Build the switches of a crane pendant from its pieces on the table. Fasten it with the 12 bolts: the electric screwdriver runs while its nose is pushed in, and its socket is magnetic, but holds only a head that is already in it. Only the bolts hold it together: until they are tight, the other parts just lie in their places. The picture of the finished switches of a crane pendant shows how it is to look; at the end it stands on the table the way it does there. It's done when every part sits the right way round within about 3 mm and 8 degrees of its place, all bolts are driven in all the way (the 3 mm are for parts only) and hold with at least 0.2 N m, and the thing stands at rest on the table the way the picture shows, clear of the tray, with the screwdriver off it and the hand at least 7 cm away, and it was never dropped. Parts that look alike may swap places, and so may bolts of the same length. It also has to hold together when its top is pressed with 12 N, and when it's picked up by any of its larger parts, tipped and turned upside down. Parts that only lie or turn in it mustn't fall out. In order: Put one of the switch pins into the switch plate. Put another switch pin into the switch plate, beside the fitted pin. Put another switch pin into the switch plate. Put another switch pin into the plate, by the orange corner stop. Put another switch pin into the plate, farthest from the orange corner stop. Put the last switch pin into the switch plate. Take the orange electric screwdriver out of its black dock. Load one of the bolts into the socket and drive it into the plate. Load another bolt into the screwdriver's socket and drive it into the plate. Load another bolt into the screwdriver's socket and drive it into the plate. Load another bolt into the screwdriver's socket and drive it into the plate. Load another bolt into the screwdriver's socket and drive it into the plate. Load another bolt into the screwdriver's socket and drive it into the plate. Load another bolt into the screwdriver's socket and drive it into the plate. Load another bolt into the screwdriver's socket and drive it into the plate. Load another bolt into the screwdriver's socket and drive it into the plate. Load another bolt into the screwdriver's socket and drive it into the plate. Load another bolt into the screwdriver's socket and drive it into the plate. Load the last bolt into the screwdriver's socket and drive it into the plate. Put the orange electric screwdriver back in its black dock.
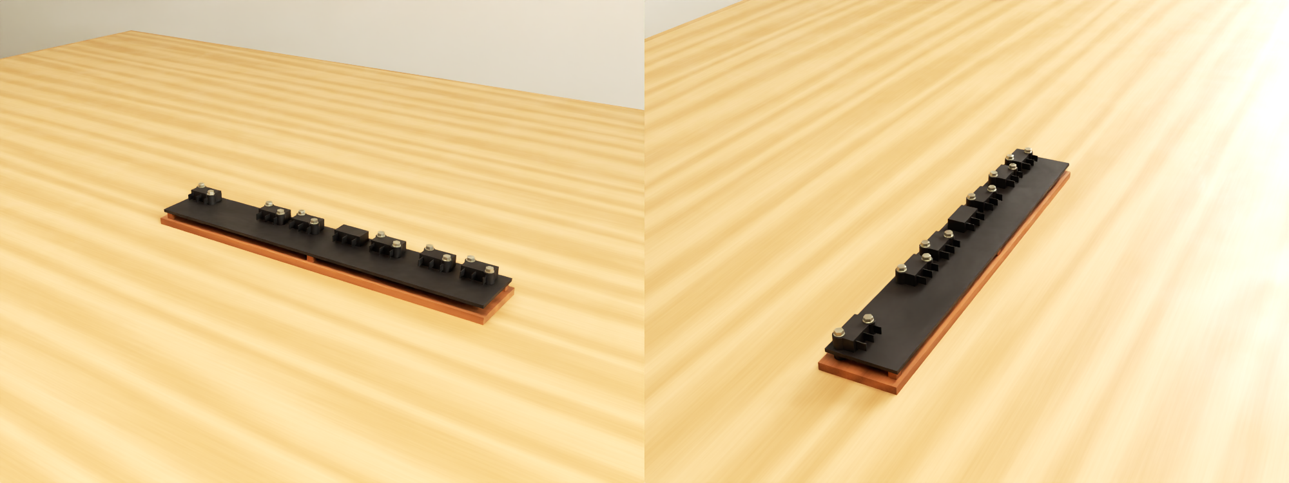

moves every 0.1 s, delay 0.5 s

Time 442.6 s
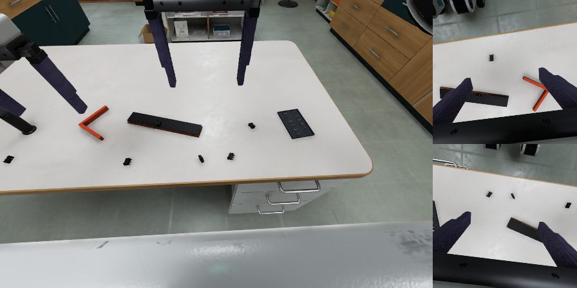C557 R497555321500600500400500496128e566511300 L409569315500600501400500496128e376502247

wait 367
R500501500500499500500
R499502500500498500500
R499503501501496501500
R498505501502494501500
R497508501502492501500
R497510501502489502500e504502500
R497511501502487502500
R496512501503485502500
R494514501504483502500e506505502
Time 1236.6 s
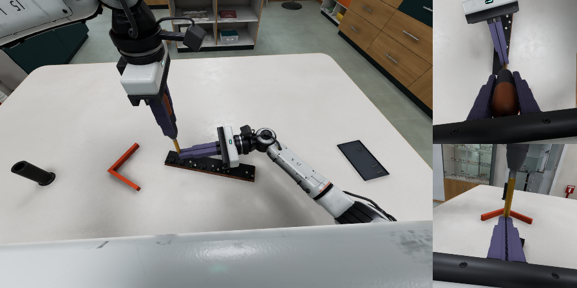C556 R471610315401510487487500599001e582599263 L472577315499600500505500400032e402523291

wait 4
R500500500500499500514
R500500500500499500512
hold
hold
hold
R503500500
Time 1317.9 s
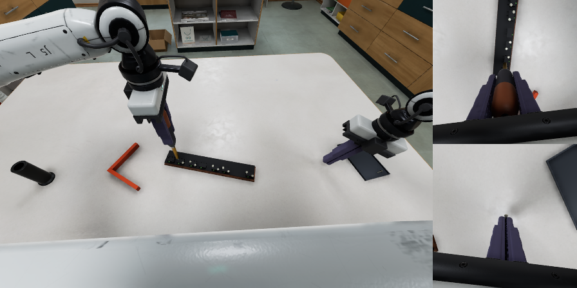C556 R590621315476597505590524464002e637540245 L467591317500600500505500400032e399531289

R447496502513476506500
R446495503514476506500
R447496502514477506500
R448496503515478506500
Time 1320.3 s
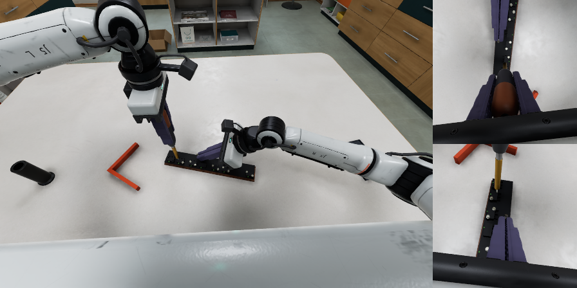C556 R486624320430570515521500598002e602576280 L467590317500600500505500400032e399531289

hold
hold
L500502500
L500505500
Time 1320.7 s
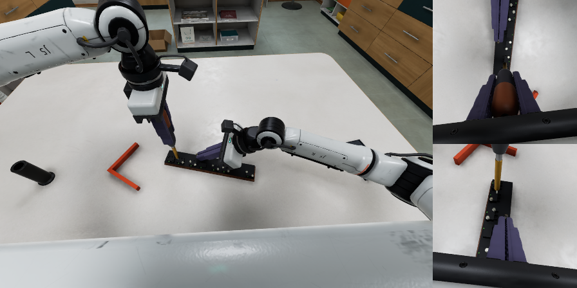C556 R485624320430570515521499598002e602577279 L467590317500600500505500400032e398531289

L500506500
L500505501
L500505501
hold
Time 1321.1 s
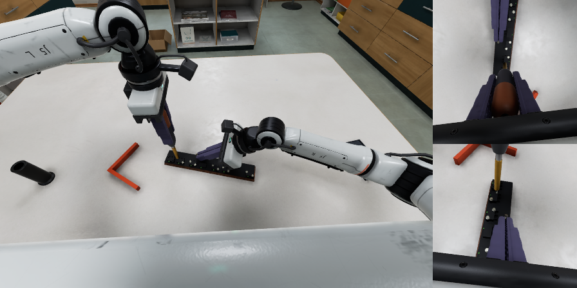C556 R485624320430570515521499598002e601577279 L467590317500600500505500400032e398531289

L499503500
hold
hold
L500505500
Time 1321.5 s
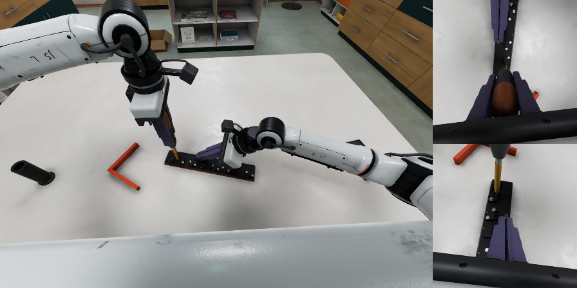C556 R485624320430570516521499598002e601577280 L467592318499600500505500400032e399532289

hold
L500505500
hold
L500506500
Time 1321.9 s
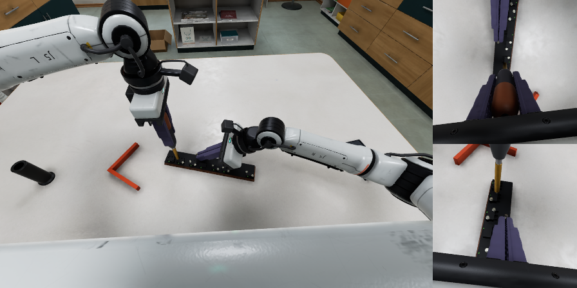C556 R485624320430570516521499598002e601577280 L467592317500600500505500400032e398532289

hold
hold
hold
L499505500
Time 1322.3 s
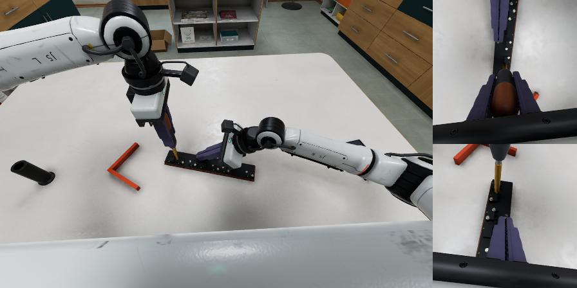C556 R485624321430570516521499598002e601577280 L467593318499600500505500400032e399532289

L499506500
hold
hold
hold
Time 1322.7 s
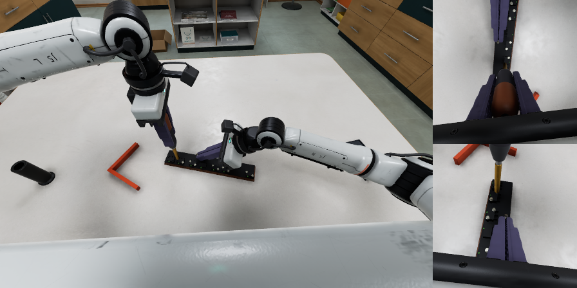C556 R485624321430570516521499598002e601577280 L467593318499600500505500400032e399533289

hold
L500506500
hold
hold
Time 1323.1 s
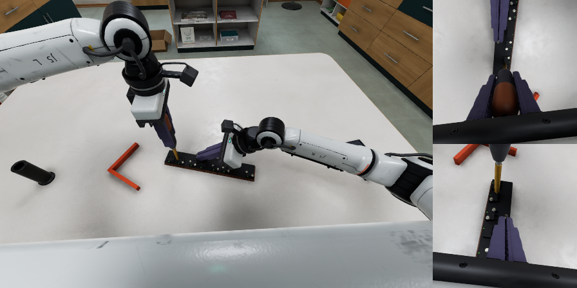C556 R485624321430570516521499598002e601577280 L467593318499600500505500400032e398533289

hold
hold
hold
hold
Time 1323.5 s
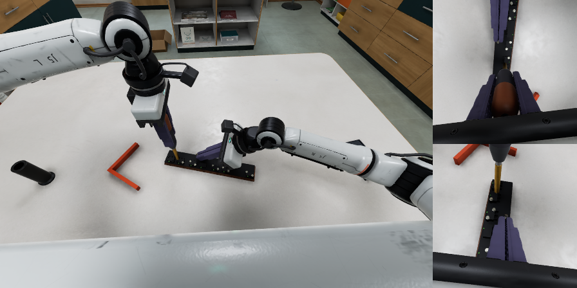C556 R485624321430570516521499598002e601577280 L467594318499600500505500400032e398533289

L500506500
hold
hold
hold
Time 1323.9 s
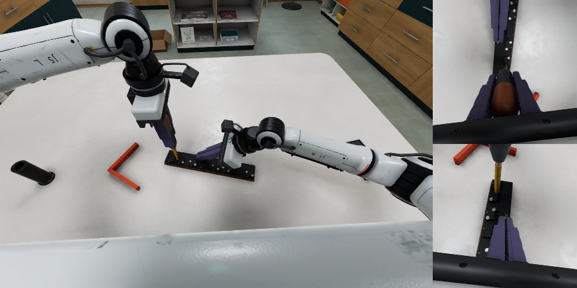C556 R485624321430570516521499598002e601577280 L467594318499600500505500400032e399533289

hold
L500506500
hold
hold
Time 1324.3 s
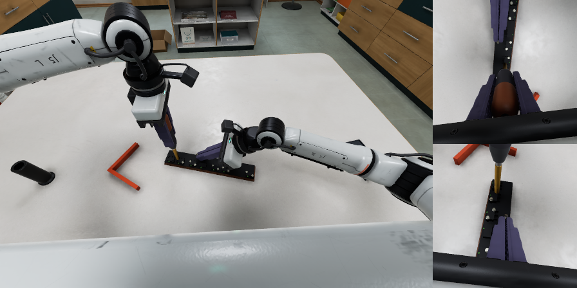C556 R485624321430570516521499598002e601577280 L467594318499600500505500400032e399533289

hold
hold
L500506500
hold
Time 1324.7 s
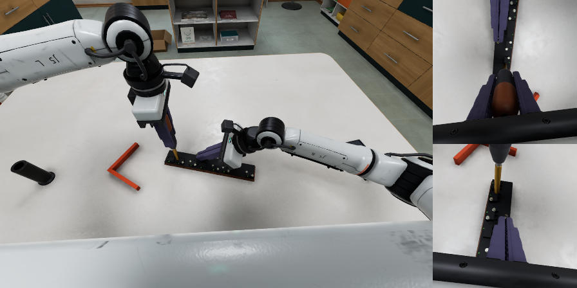C556 R485624321430570516521499598002e601577280 L467594318499600500505500400032e399533289

hold
hold
hold
L500506500
